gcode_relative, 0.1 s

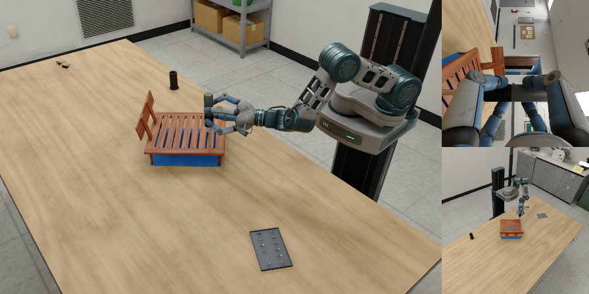R 541 -250 999, 59 -80 -1, -56 -42 71, 42, tips 0 -31 156, 30 0 157, 0 30 157, -30 0 156. Base. Camera 1289 658 1746, -52 -60 -61, -75 66 0

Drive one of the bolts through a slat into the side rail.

G91 G1 X-1.4 Y-1.4 Z1.1 A0.0 B0.0 C0.0 S26.8
